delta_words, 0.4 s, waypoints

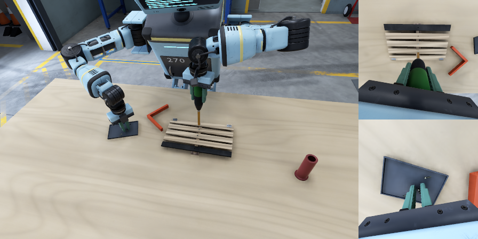R -322 751 714, 0 100 0, 80 0 60, 13. L 39 554 678, 0 100 -1, -89 0 45, 37. Base. Camera 767, -5 70 71, 100 7 0

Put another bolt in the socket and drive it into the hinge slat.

R right 1 up 5 near 2 open 4 L up 1 close 37 B500500500
